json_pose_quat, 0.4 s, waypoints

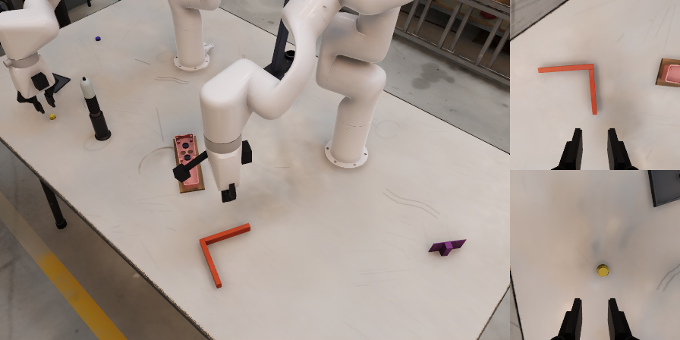R 566 -415 86, -1 0 -100, -100 -1 1, 28. L 490 271 190, 0 0 -100, -50 -87 0, 28. Camera 933 750 1001, -49 -43 -76, -67 74 1
{"right": {"position": [0.566, -0.415, 0.086], "rotation": [0.001, 0.711, -0.703, -0.002], "gripper": 0.028}, "left": {"position": [0.490, 0.271, 0.190], "rotation": [0.001, -0.966, 0.258, 0.001], "gripper": 0.028}}

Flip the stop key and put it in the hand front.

{"right": {"position": [0.558, -0.429, 0.061], "rotation": [0.000, 0.893, -0.450, -0.002]}, "left": {"position": [0.491, 0.271, 0.190]}}
